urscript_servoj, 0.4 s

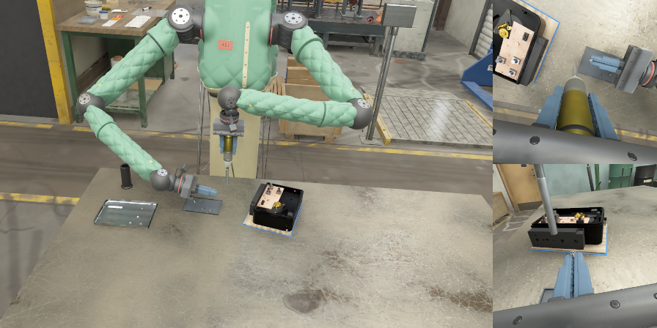R joints 41 45 -74 97 -36 37 -107, 671 -33 89, 0 98 -20, 99 3 12, 2. L joints 66 31 -75 116 72 -101 80, 643 14 265, 0 0 -100, -1 -100 0, 34. Torso joints 797. Base. Camera 2036 102 1041, -86 -1 -51, -4 100 5
servoj([0.7237, 0.7790, -1.2940, 1.6972, -0.6317, 0.6405, -1.8607]) # right
rq_move(251) # right
servoj([1.1480, 0.5491, -1.3035, 2.0228, 1.2493, -1.7559, 1.3898]) # left
rq_move(177) # left
set_torso([0.797])
set_base([0.000, 0.000, 0.0000])

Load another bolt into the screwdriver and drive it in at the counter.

servoj([0.6702, 0.7568, -1.2768, 1.7256, -0.5454, 0.6098, -1.8387]) # right
rq_move(255) # right
servoj([1.1481, 0.5482, -1.3037, 2.0217, 1.2495, -1.7563, 1.3896]) # left
rq_move(252) # left
set_base([0.000, 0.000, -0.0001])
